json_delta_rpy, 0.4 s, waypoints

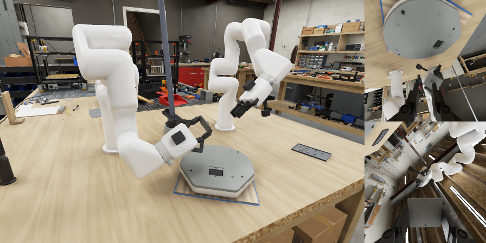R 415 -65 196, 0 91 42, -77 -27 58, 57. L 409 107 235, -1 -77 -64, 95 -21 23, 24. Camera 978 -419 456, -84 41 -34, 43 90 2

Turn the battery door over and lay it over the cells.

{"right": {"grip": 0.54}, "left": {"position": {"x": 3.2, "y": -26.8, "z": 4.9}, "rotation": {"roll": -3.7, "pitch": 20.0, "yaw": 14.4}}}
